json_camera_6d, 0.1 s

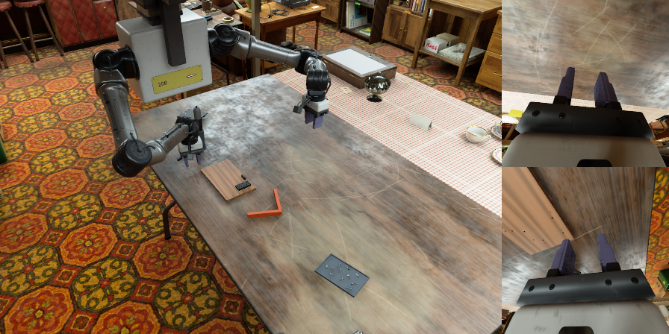R -245 -25 1663, 3 79 61, -95 22 -24, 40. L 238 -172 1510, 2 79 61, -55 -50 67, 35. Base. Camera 1083, -2 -79 -62
{"right": {"position": [-0.245, -0.025, 1.663], "rotation": [0.324, 0.573, -0.753, -0.946, 0.220, -0.239], "gripper": 0.040}, "left": {"position": [0.238, -0.172, 1.510], "rotation": [-0.837, 0.350, -0.421, -0.547, -0.505, 0.668], "gripper": 0.035}, "base": [0.000, 0.000, 0.000]}

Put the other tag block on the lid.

{"right": {"position": [-0.245, -0.025, 1.664], "rotation": [0.323, 0.572, -0.754, -0.946, 0.220, -0.239], "gripper": 0.040}, "left": {"position": [0.238, -0.172, 1.510], "rotation": [-0.837, 0.350, -0.421, -0.546, -0.504, 0.669], "gripper": 0.035}, "base": [-0.054, 0.000, 0.000]}
